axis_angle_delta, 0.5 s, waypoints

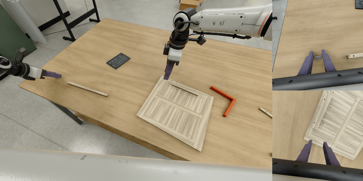R 561 -127 102, 0 1 -100, -98 19 1, 41. L 584 530 19, 56 -16 -81, -27 -96 0, 31. Base. Head 4 55. Camera 142 5 533, 57 4 -82, 7 -100 0

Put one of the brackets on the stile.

left position: 0.0 0.0 0.0; rotation: 0.65 -0.56 -0.52 0.1; gripper: 0.0
base: 0.0 0.0 0.0
head: -0.2 0.0
